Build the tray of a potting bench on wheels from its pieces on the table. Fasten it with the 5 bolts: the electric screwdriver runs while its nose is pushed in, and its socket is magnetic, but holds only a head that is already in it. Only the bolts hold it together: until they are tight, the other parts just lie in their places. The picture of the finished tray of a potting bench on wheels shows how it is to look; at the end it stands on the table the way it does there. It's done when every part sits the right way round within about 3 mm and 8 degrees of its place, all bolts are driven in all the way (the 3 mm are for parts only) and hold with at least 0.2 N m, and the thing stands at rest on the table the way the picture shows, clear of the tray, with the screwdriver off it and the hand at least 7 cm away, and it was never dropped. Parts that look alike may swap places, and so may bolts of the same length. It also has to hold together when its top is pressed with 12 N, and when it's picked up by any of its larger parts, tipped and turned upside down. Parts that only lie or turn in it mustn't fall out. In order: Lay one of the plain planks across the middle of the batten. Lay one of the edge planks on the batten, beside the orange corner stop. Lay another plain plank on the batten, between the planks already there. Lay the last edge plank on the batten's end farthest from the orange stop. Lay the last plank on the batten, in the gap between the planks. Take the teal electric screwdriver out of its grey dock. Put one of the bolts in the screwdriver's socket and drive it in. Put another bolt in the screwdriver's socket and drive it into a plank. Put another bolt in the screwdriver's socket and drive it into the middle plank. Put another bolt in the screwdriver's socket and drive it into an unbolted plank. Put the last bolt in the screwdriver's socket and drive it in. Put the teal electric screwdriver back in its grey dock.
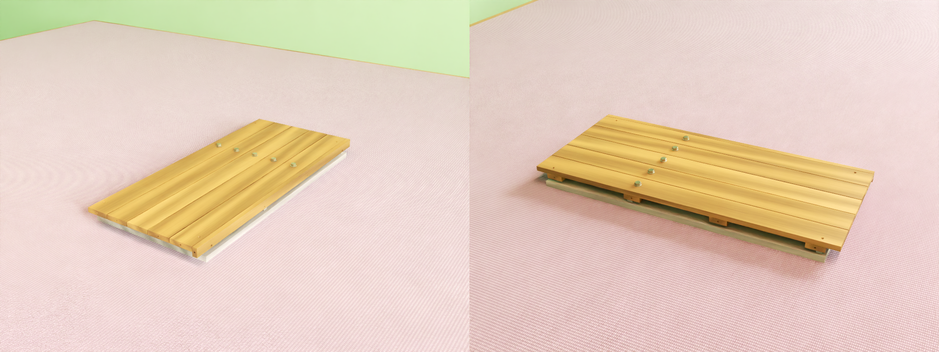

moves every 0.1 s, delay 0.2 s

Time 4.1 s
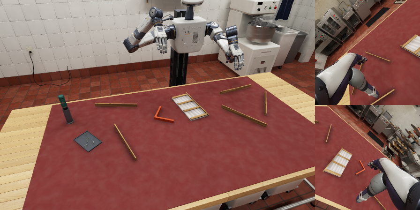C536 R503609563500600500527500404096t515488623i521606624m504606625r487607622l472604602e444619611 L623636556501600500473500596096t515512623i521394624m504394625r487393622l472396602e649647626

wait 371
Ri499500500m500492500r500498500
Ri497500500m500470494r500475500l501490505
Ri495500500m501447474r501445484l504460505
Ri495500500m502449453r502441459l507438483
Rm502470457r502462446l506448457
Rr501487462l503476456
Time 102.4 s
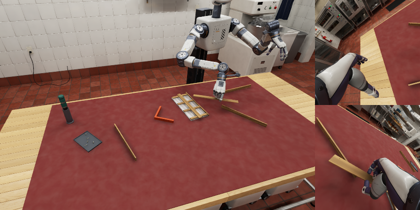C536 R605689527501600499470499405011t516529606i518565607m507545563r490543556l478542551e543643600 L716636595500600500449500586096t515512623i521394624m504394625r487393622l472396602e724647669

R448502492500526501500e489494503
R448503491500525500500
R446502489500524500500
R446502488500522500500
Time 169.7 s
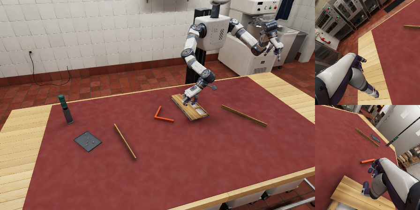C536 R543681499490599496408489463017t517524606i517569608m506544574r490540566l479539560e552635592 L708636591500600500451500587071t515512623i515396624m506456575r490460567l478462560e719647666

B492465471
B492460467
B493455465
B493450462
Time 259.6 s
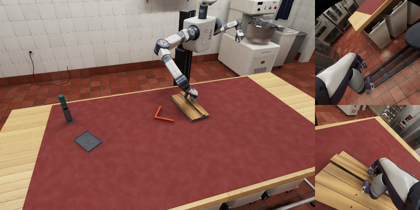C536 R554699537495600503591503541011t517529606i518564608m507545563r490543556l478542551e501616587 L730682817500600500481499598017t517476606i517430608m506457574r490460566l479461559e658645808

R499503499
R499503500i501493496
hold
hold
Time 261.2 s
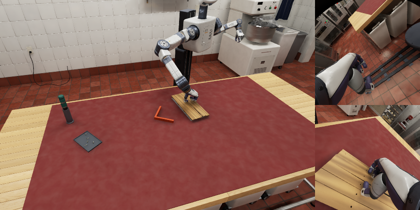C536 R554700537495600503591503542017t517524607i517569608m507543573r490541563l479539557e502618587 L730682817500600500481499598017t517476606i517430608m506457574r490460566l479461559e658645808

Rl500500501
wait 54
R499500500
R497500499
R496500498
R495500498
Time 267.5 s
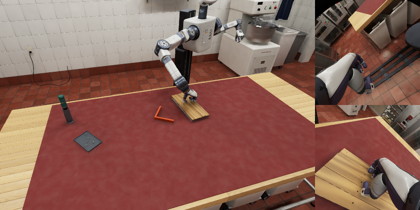C536 R552700536495600503591503542017t517524607i517570608m507543574r490540566l478539560e502618587 L730682817500600500481499598017t517476606i517430608m506457574r490460566l479461559e658645808

hold
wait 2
R502500501
R503500501
hold
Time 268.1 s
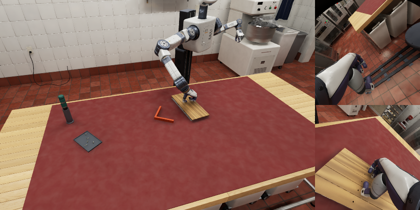C536 R552700536495600503591503542017t517524607i517570608m507543574r490540566l479539560e502618587 L730682817500600500481499598017t517476606i517430608m506457574r490460566l479461559e658645808

hold
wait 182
R500498501 L500500498t499507501i499492500
R499492501 L498499492t498514509i498483513
R498484501 L496498484500500501500t499520516i498472517
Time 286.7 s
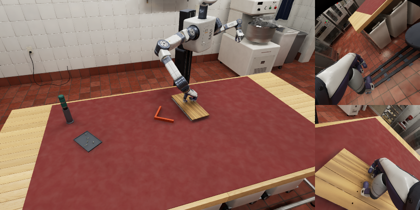C536 R553700536495600503591503542017t517524607i517570608m507543574r490540566l479539560e502618587 L730682817500600500481499598017t517476606i517430608m506457574r490460566l479461559e658645808

R499476499 L495498475499499502500t498529515i500475513
R500470499 L495497466499499504500t500523507
R501467499 L493495456499499505500t500513501i500493499
R501470499 L492493450499499506500t500505499i500497499
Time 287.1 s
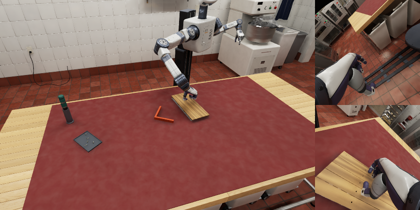C536 R552695537495600503591503542017t517524607i517570608m507543574r490540566l479539560e501615588 L729681812499600500481499598054t516498623i515401625m506457574r490460566l479461559e656647808

R500476499 L490494446498498507500
R500483499 L489495444497497508500e494510496
L488495444497497509500
R500497500 L488494445497497509500
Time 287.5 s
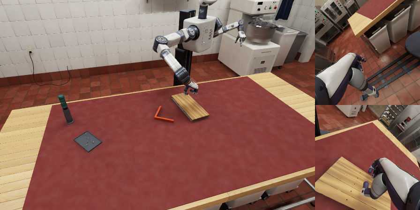C536 R552683536495600503591504542017t517524607i517570608m507543574r490540566l479539560e499611589 L726679793491600500479499598071t515512623i515395624m506457574r490460566l479461559e652652806

L488493444497497510500
L489492443496497511500
L490492444496497511500
L490492445495496512500e512499497
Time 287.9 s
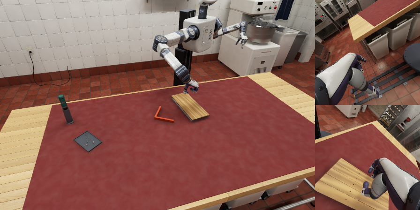C536 R552681536495600503591504542017t517524607i517570608m507543574r490540566l479539560e499610590 L720677771479598496475499597072t515512623i515394624m506457574r490460566l479461559e652655805

L490493445495496512500
L489494443495496512500
L489495442495496512500
L489495442495496513500
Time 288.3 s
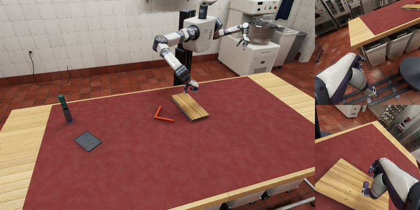C536 R552681536495600503591504542017t517524607i517570608m507543574r490540566l479539560e499610590 L716673749465593490471499596072t515512623i515394624m506457574r490460566l479461559e656655803

L488495444495496513500
L488495445495496513500e520497493
L489495444494495513500
L492495445494495514500
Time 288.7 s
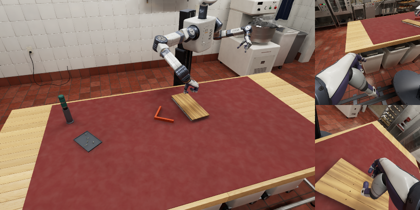C536 R552681536495600503591504542017t517524607i517570608m507543574r490540566l479539560e499610590 L710671726450585483467499594072t515512623i515394624m506457574r490460566l479461559e664656800

L493494446493495514500
L493494446493495513500
L491495444493495513500
L490496443493495513500
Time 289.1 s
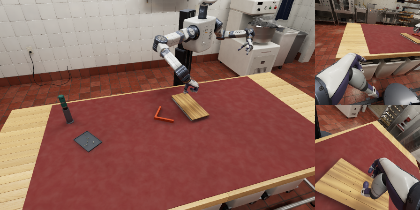C536 R552681536495600503591504542017t517524607i517570608m507543574r490540566l479539560e499610590 L706669707438575476462499593072t515512623i515394624m506457574r490460566l479461559e673654796

L490496442493495513500
L490496443493495512500
L490495442493495512500
L490495443493495512500
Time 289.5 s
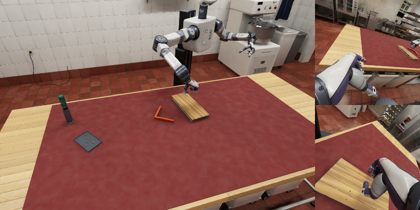C536 R552681536495600503591504542017t517524607i517570608m507543574r490540566l479539560e499610589 L700666682426558465457499590072t515512623i515394624m506457574r490460566l479461559e682657788

L491495442493495512500
L491495443493495511500
L491496443493496511500
L490496444493496510500
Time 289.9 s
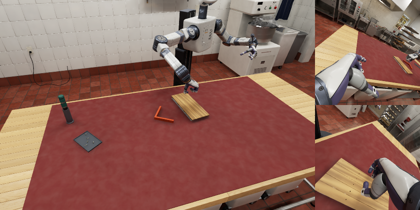C536 R552681536495600503591504542017t517524607i517570608m507543574r490540566l479539560e499610589 L696663663421544458453499588072t515512623i515394624m506457574r490460566l479461559e687665774

L489497441493496510500
L489497440494495509500
L488497440494496509500
L487497442495496508500
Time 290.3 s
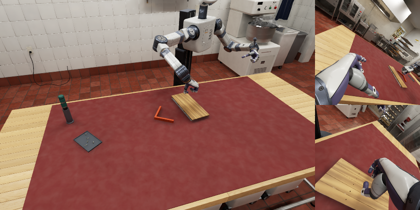C536 R552681536495600503591504542017t517524607i517570608m507543574r490540566l479539560e499610589 L692661640417528451449500586072t515512623i515394624m506457574r490460566l479461559e688674755

L487497443495496507500
L488497444495496506500
L489496445496497506500
L490495448497497505500
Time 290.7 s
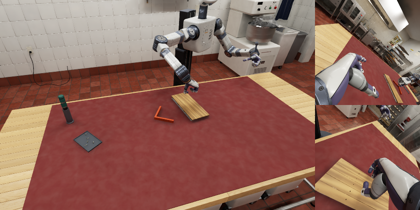C536 R552681536495600503591504542017t517524607i517570608m507543574r490540566l479539560e499610590 L685658615417512445445500583072t515512623i515394624m506457574r490460566l479461559e685680735

L492495454497498504500
L495497460498498503500
R500500500 L497498468498498502500e498494472
L497498476
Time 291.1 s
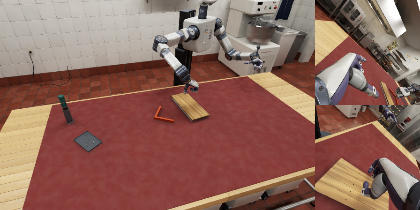C536 R552681536495600503591504542017t517524607i517570608m507543574r490540566l479539560e499610590 L681656594418503443443500582072t515512623i515394624m506457574r490460566l479461559e681681717

L499499487e504494492
hold
hold
hold
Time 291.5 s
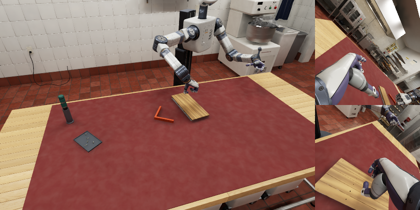C536 R552681536495600503591504542017t517524607i517570608m507543574r490540566l479539560e499610589 L679655585419500442442501581072t515512623i515394624m506457574r490460566l479461559e681679708

hold
B500499500
B498497499
B495493497
B493488495
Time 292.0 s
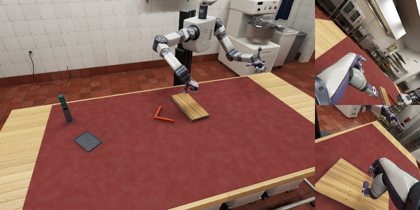C536 R552681536495600503591503542017t517524607i517570608m507543574r490540566l479539560e499610589 L680655584419501441441500581072t515512623i515394624m506457574r490460566l479461559e682678708

B490482493
L498500499 B487478491
B485474490
B484470488
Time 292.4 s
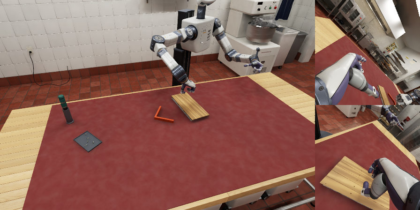C536 R545681535495600503591504540017t517524607i517570608m507543574r490540566l479539560e492610589 L673655582418501442442500582072t515512623i515394624m506457574r490460566l479461559e676678706

B481466487
B479462485
B478457484
B477453482
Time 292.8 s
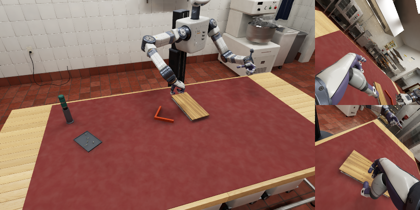C536 R526681532495600503593504537017t517524607i517570608m507543574r490540566l479539560e475610588 L656655575416501445445500584072t515512623i515394624m506457574r490460566l479461559e663678699

B475450481
B474447480
B473442479
B473439478
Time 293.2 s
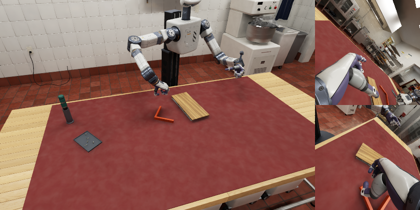C536 R497681528495600504594503533017t517524607i517570608m507543574r490540566l479539560e449610587 L628655564414501450450500586072t515512623i515394624m506457574r490460566l479461559e642678688

B473436476
B473434476
B473431475
B474429475
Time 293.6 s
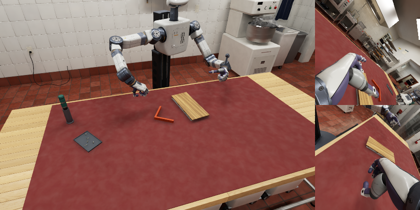C536 R460681524495600504596503526017t517524607i517570608m507543574r490540566l479539560e416610586 L593655552411501455455500589072t515512623i515394624m506457574r490460566l479461559e615678674

B475427474
B476426474
B478426474
B479425474
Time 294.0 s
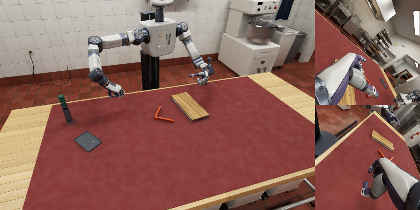C536 R418681521496600504598504519017t517524607i517570608m507543574r490540566l479539560e378610585 L553655538408501462462500592072t515512623i515394624m506457574r490460566l479461559e584678658

B480424474
B482426475
B483426475
B485427475
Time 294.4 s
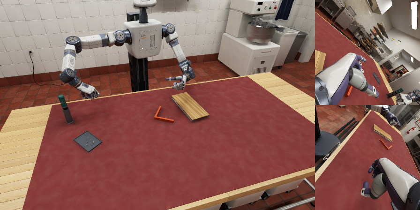C536 R380681518496600505599503513017t517524607i517570608m507543574r490540566l479539560e340610585 L516655526405501468468500595072t515512623i515394624m506457574r490460566l479461559e551678642

B487428475
B489431476
B490433477
B492436479
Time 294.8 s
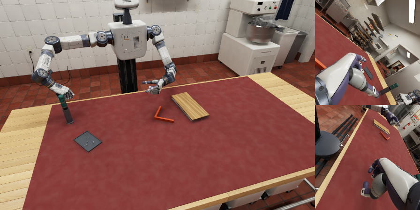C536 R334681515496600505600503505017t517524607i517570608m507543574r490540566l479539560e304610585 L470655512403501476476500597072t515512623i515394624m506457574r490460566l479461559e518678627

B493438479
B494442480
B496446481
B497450483
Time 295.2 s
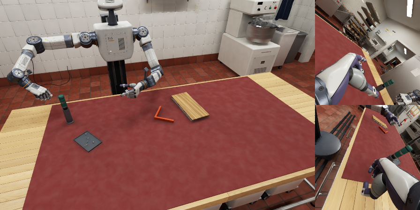C536 R299681514497600505600503498017t517524607i517570608m507543574r490540566l479539560e273610585 L434655502402501482482500598072t515512623i515394624m506457574r490460566l479461559e490678613

B497454484
B498458486
B499463487
B499468489
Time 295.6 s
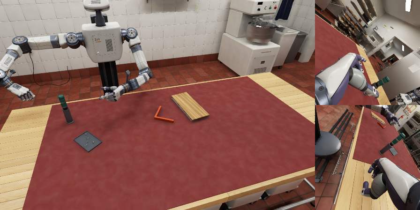C536 R271681513497600505600503493017t517524607i517570608m507543574r490540566l479539560e249610586 L406655495401501487487500599072t515512623i515394624m506457574r490460566l479461559e467678603

B500473491
B500478492
B500483494
B500487496
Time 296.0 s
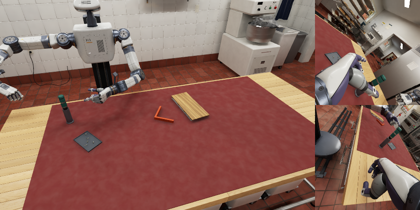C536 R253681513497600505599503490017t517524607i517570608m507543574r490540566l479539560e234610586 L387655490400501491491500600072t515512623i515394624m506457574r490460566l479461559e452678596

B500492498
hold
hold
hold
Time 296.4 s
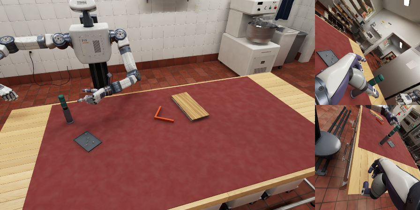C536 R246681513497600505599503488017t517524607i517570608m507543574r490540566l479539560e228610586 L379655488400501492492500600072t515512623i515394624m506457574r490460566l479461559e446678593

hold
hold
hold
hold
